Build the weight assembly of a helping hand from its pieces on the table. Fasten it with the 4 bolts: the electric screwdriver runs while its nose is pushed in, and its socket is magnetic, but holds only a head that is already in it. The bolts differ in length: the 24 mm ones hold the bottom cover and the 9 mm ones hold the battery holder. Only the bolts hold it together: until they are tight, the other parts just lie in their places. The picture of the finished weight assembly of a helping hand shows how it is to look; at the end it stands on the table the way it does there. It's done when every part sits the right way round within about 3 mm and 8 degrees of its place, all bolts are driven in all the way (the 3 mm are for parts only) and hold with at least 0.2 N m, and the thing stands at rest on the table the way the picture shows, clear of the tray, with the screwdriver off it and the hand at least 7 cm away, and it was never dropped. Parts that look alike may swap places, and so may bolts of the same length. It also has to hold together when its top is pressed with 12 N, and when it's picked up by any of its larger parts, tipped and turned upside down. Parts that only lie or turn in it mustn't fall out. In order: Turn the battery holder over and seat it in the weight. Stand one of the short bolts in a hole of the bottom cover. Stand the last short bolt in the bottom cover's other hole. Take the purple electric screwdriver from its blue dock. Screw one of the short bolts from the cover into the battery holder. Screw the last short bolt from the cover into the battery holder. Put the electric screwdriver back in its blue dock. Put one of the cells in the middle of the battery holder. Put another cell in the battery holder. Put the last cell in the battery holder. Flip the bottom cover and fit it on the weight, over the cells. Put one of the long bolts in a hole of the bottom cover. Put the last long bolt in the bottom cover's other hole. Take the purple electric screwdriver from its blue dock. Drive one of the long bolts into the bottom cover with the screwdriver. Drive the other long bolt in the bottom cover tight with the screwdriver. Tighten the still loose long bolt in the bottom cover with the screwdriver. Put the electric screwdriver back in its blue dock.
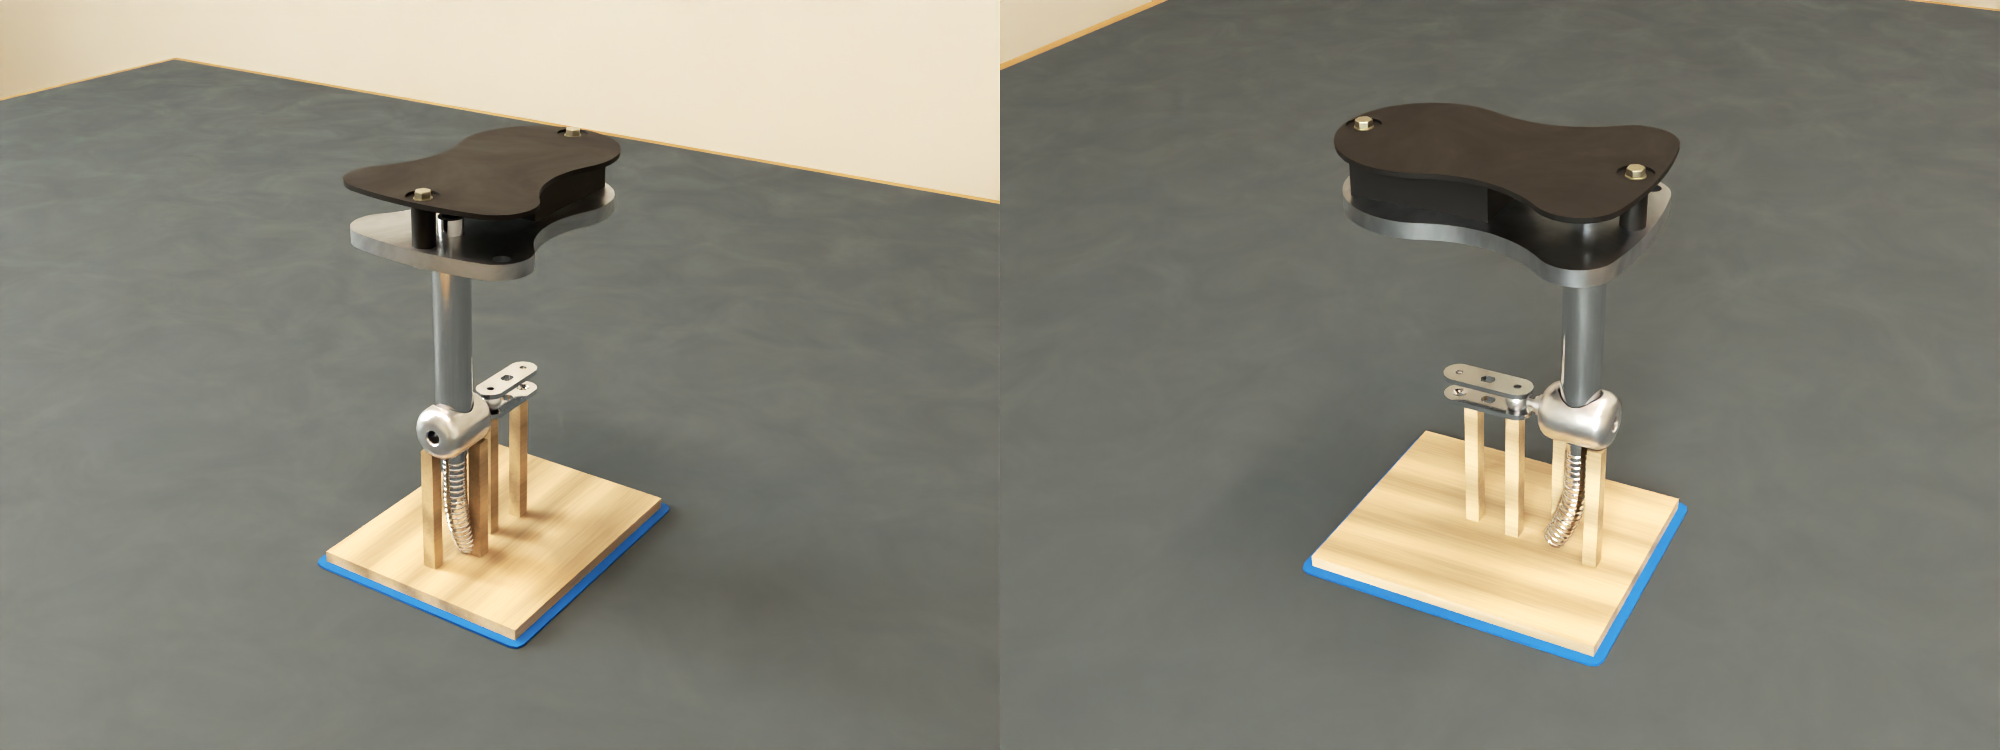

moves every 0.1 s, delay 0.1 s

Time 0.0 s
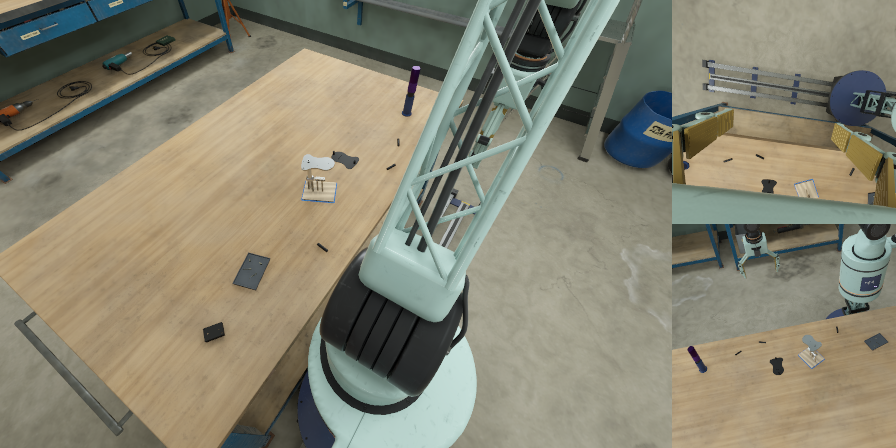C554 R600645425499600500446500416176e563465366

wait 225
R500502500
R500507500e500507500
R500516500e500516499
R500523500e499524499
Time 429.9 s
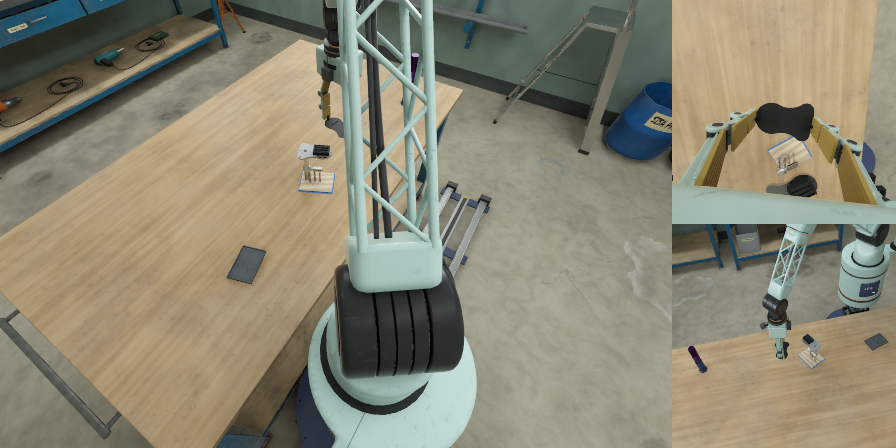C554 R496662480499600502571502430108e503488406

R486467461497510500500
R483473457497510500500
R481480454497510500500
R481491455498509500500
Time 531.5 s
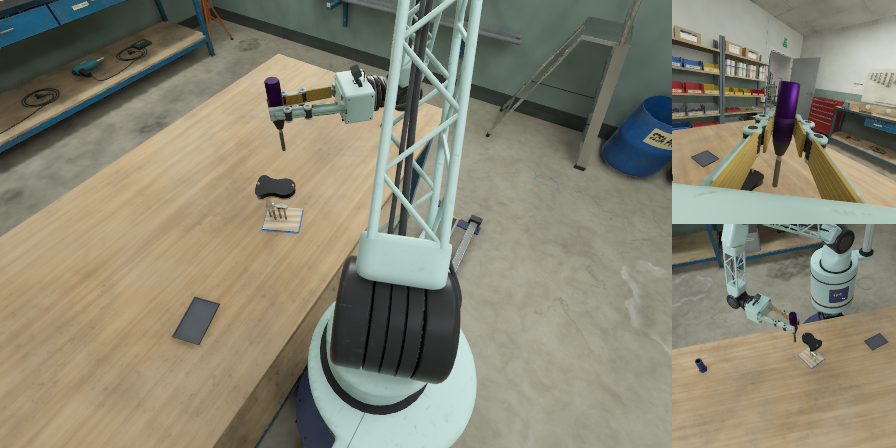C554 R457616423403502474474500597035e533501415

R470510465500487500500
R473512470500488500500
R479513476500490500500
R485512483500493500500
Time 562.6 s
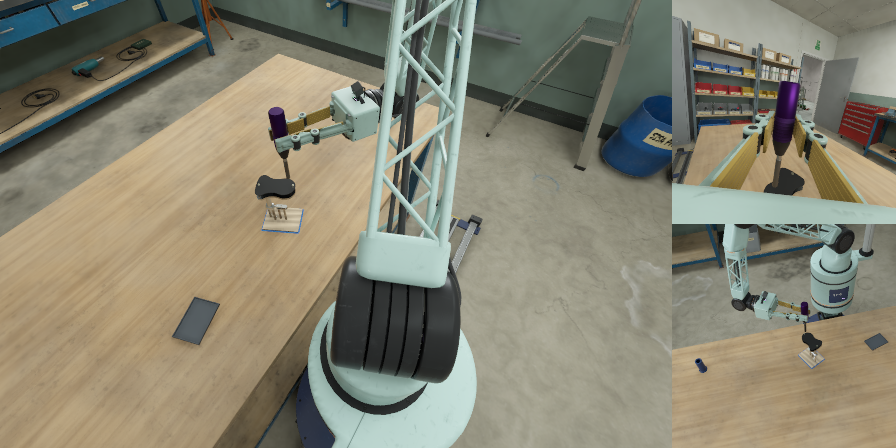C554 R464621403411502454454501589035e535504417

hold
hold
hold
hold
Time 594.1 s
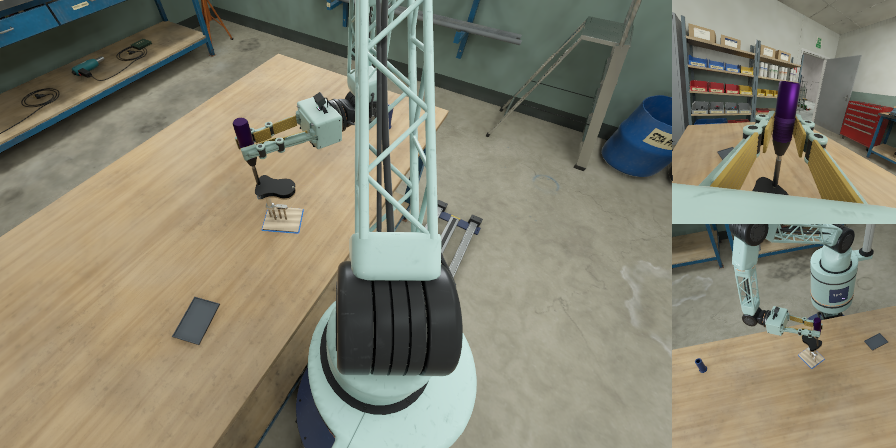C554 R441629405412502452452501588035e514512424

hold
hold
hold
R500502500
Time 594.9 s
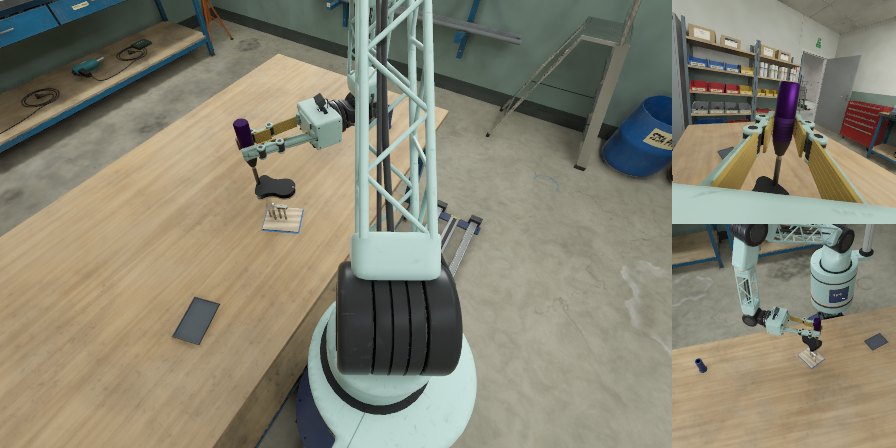C554 R441630405412502452452501588035e514512424

hold
hold
hold
R500502500
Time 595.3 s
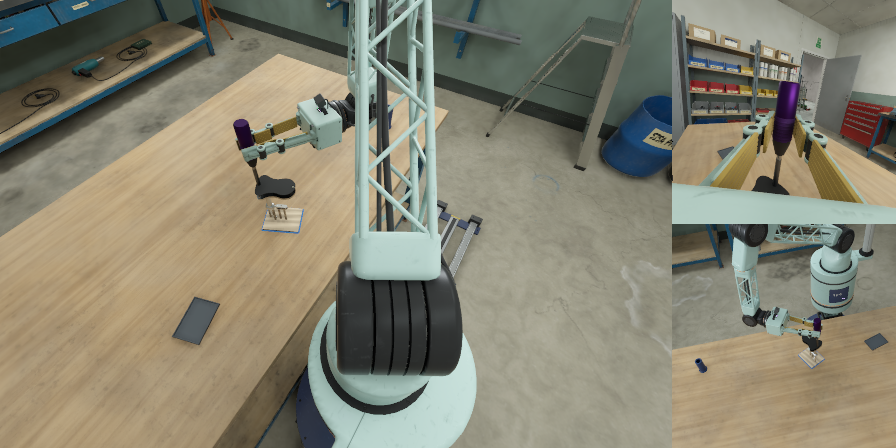C554 R441630405412502452452501588035e514512424

hold
R500502500
hold
R499502500
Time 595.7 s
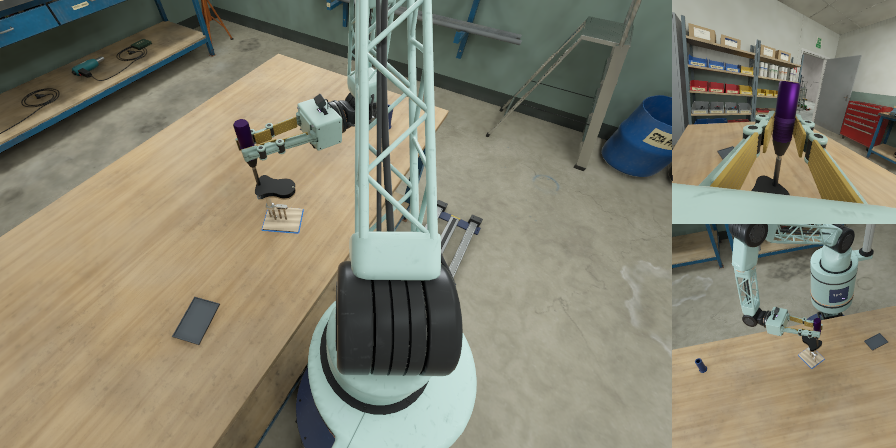C554 R441630405412502452452501588035e514513424

hold
R500502500
R500502500
hold
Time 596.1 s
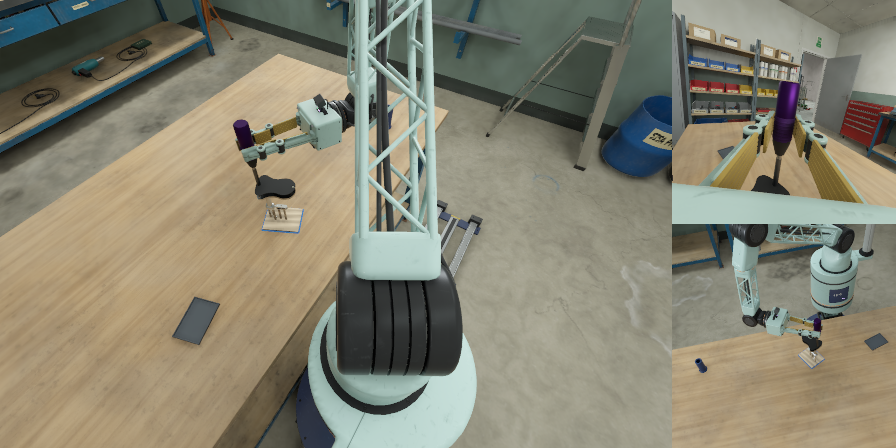C554 R441630405412502452452501588035e514513424

hold
R500502500
hold
hold
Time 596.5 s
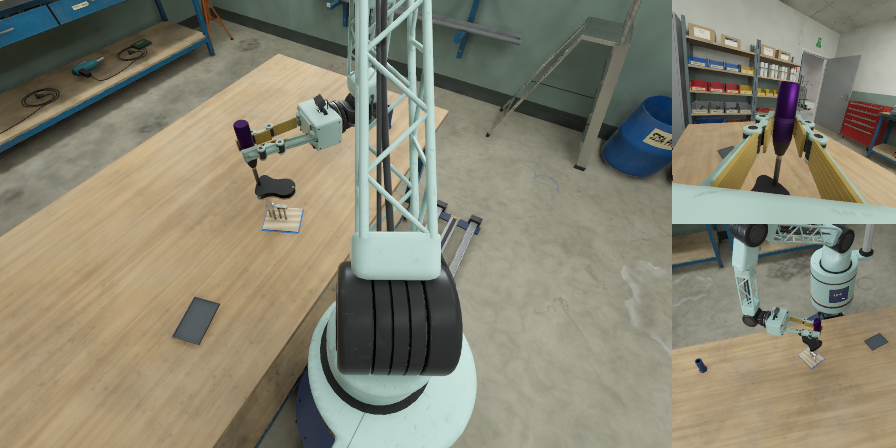C554 R441630405412502452452501588035e514513425

R499502500500500500500
hold
R500502500
hold
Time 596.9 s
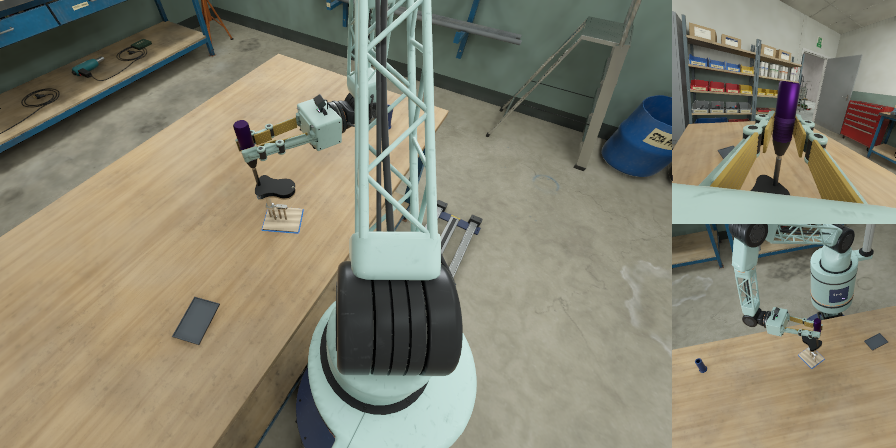C554 R441630405412502452452501588035e514513425

hold
R499503500
hold
hold
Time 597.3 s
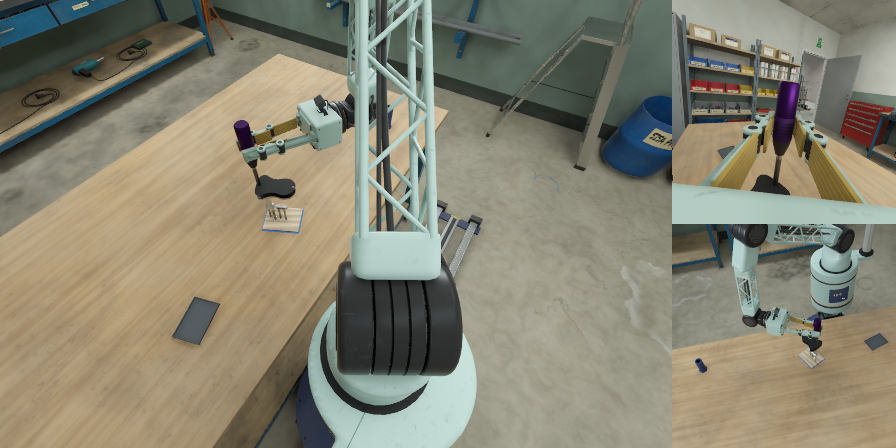C554 R441631405412502452452501588035e514513425

hold
hold
hold
hold
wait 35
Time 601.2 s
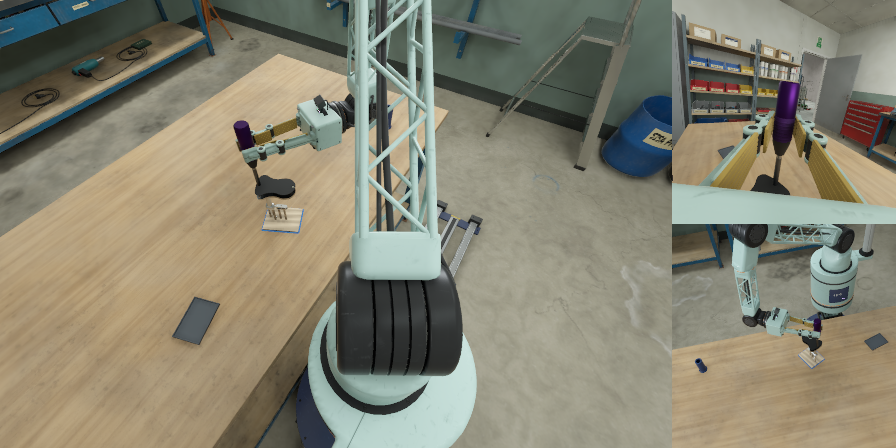C554 R441631405412502452452501588035e514513425

hold
hold
hold
hold
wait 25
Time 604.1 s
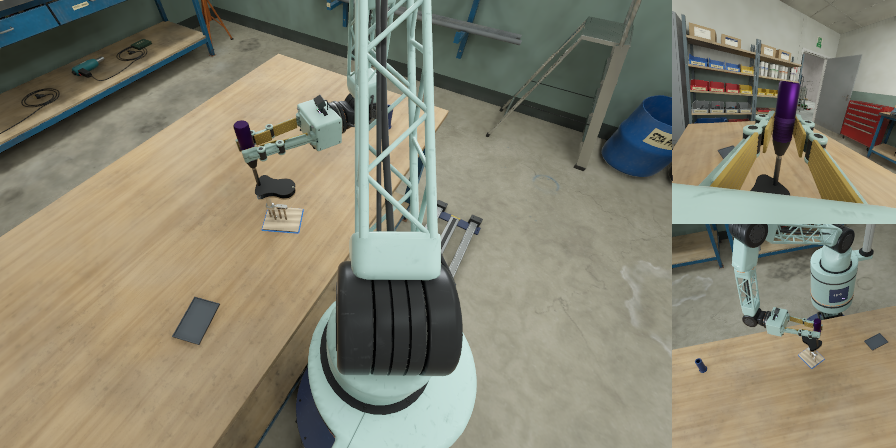C554 R441631405412502452452501588035e514513425

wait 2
R500502500
R500501500
R500499500
R500495500
R501491501500501500500
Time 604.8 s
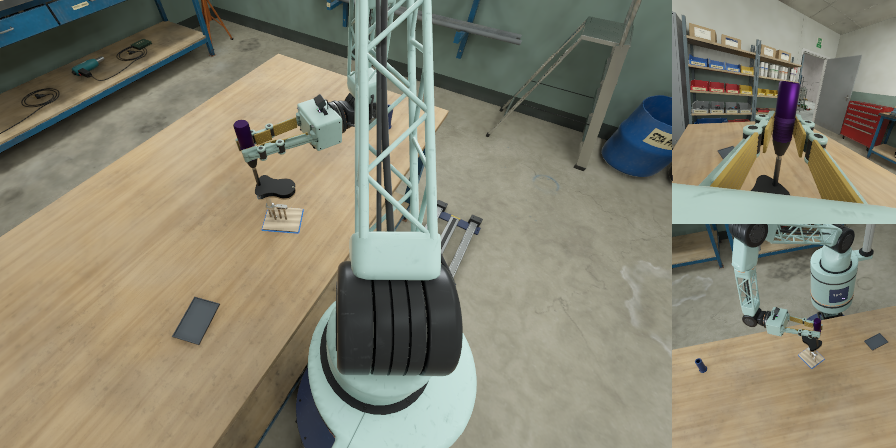C554 R441630405412502452452501588035e514513424

R504485505500503500500
R508478510500505500500
R515477518500508500500
R522480525500511501500
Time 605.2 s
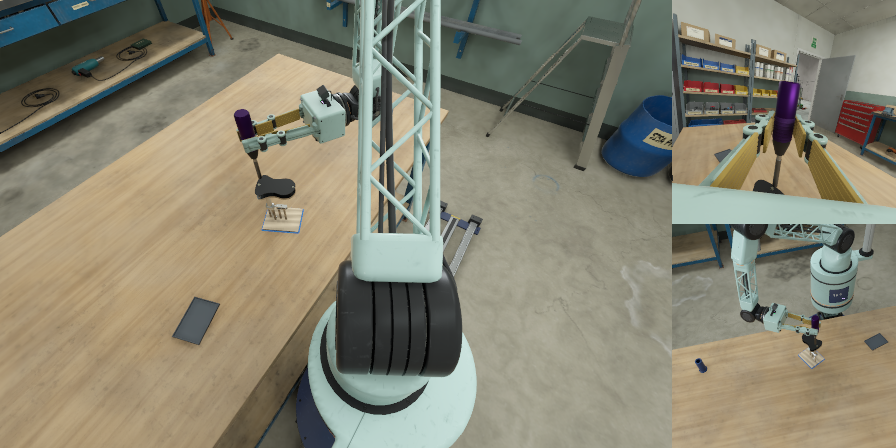C554 R443623407410503457457501590035e517507421

R528484532500513501500
R532490535500515501500
R534494537500516501500
R535497538500516501500
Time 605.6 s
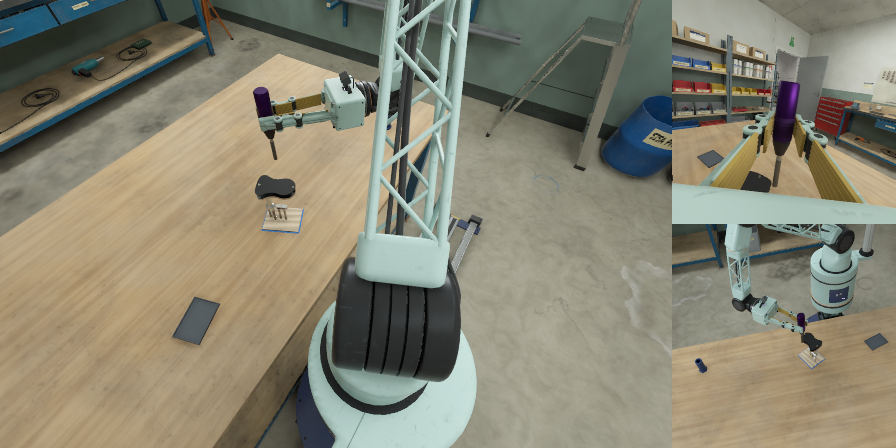C554 R455618421403503474474500597035e530501416

R535499539500516501500
R536500539500516500500
R536501540500517500500
R535502539500517500500
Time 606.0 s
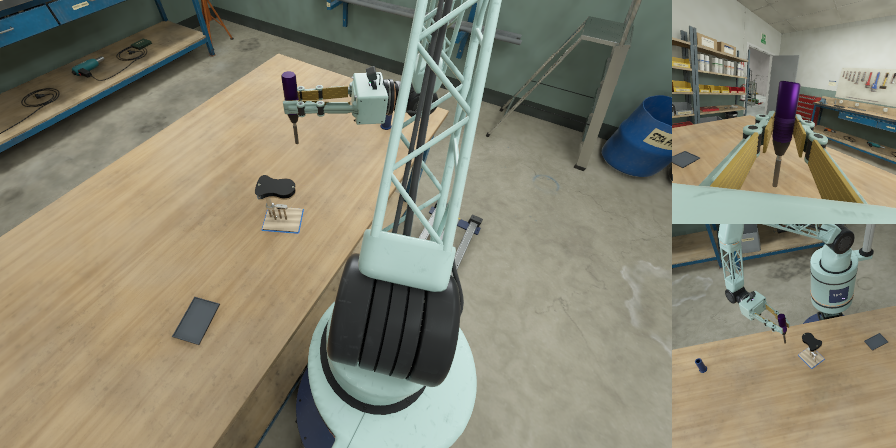C554 R469617437400502496496501600035e544502413

R534502539500517500500
R535502539500517500500
R535503539500516500500
R534505539500517500500
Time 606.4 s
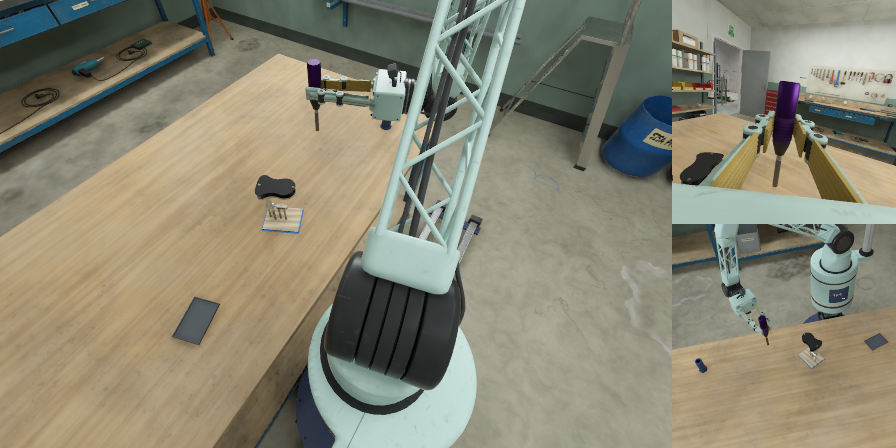C554 R484618453402502519519501598035e556503411

R535506540500517500500
R535506539500517499500
R536506539500517499500
R534505539500517500500
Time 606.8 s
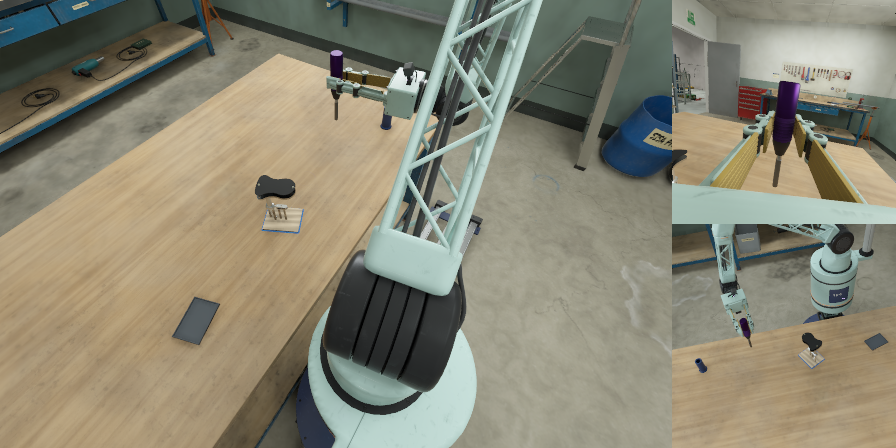C554 R498621469408502539539500592035e564505409

R534506540500518500500
R534507540500518500500
R534508539500517499500
R534509539500517499500
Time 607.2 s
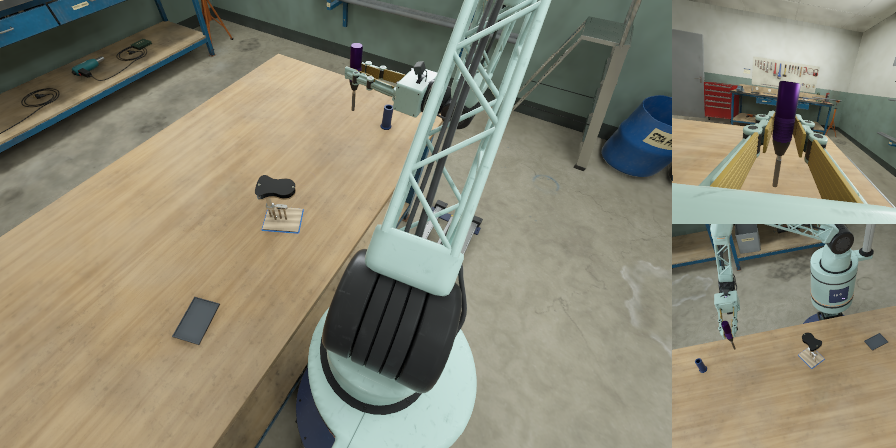C554 R513623486419501559559501581035e568508409

R534509538500518500500
R534510537500518500500
R535510537500518500500
R535512537499518500500
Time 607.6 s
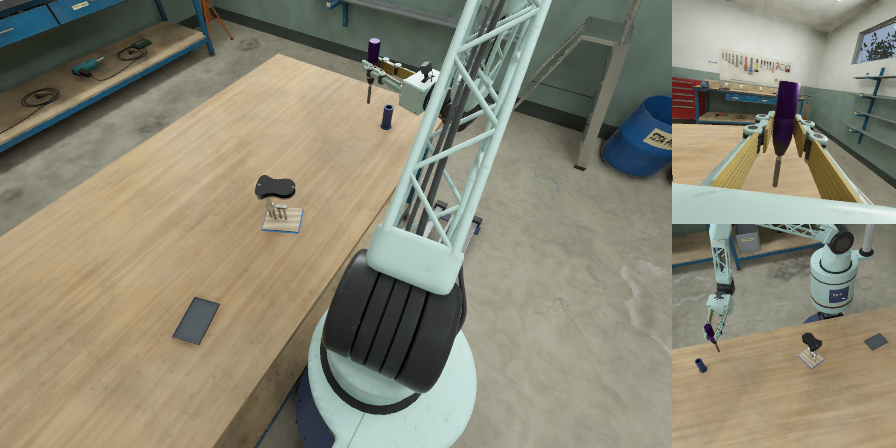C554 R527627501434501575575500566035e570512411

R534515538499518500500
R532518537499518499500
R529520534500517499500
R525521529500516500500
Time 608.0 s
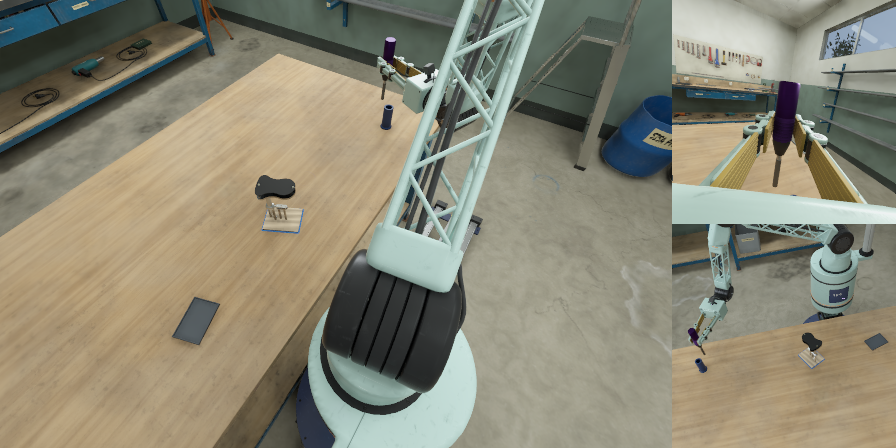C554 R541634517452502588588500548035e570517415

R520521522500514500500
R513517515499511500500
R506509507
hold
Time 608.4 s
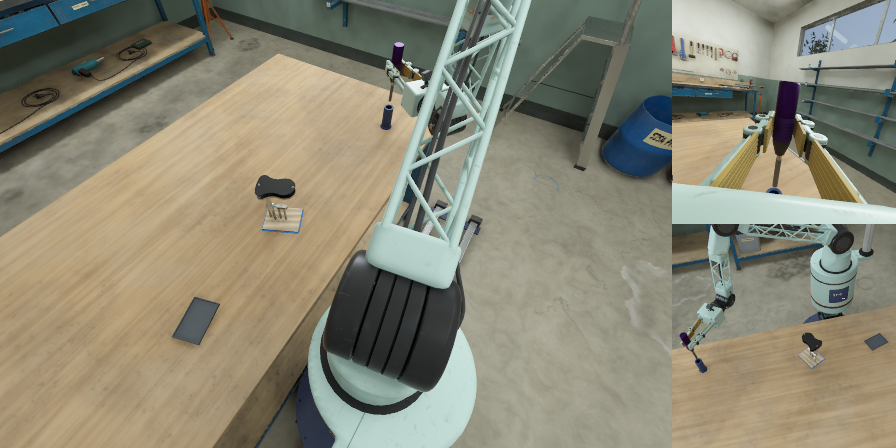C554 R549641525467501594594501533035e567525421

R499500500
hold
hold
hold
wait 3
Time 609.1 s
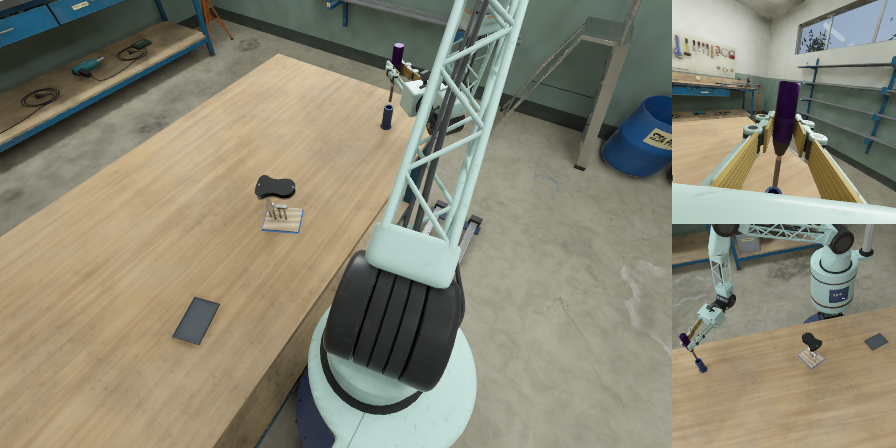C554 R548642525468502595595501532035e566525421

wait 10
R500500500
R499505500
R499511501
R500519500501500500500
R501525500
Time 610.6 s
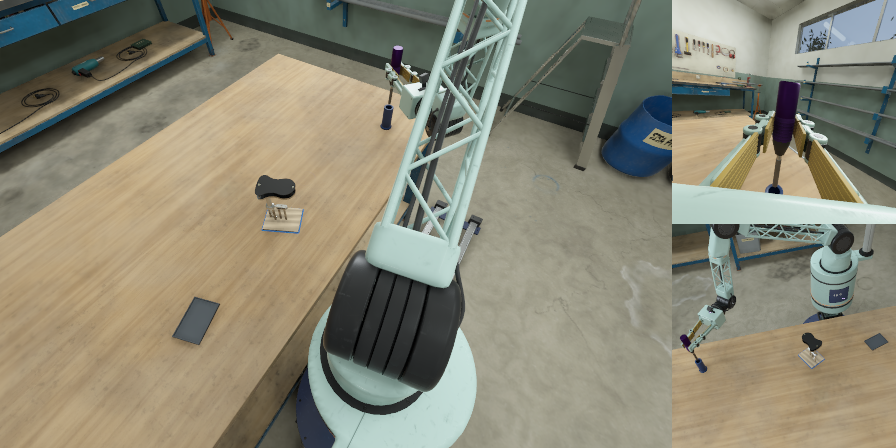C554 R548644526468502595595501532035e566527422

R501529499
R500531500
R500532500
R499531501
